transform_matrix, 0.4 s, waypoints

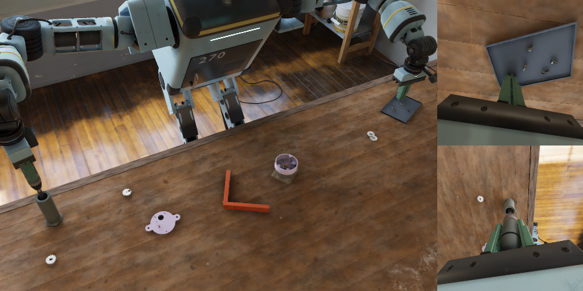R 356 -664 972, -1 1 -100, -98 -17 1, 31. L 372 611 775, 0 0 -100, -9 -100 0, 2. Base. Camera 1136 -537 1727, -62 31 -72, 44 90 1
right matrix: 0.173 -0.985 -0.013 0.356 -0.985 -0.173 0.014 -0.664 -0.016 0.011 -1.000 0.972; gripper: 0.031
left matrix: 0.996 -0.088 -0.001 0.372 -0.088 -0.996 -0.001 0.611 -0.001 0.001 -1.000 0.775; gripper: 0.002
base: 0.000 0.000 0.000

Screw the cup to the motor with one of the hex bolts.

right matrix: 0.173 -0.985 -0.012 0.355 -0.985 -0.173 0.014 -0.659 -0.016 0.010 -1.000 1.059; gripper: 0.000
left gripper: 0.004
